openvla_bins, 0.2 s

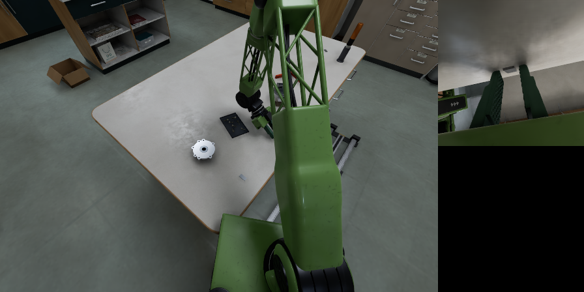R 283 -50 911, 61 76 23, 63 -64 45, 26. Base. Head 10 55. Camera 724, 0 -57 -82

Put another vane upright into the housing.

130 129 128 128 128 128 39 128 128 128 128 128
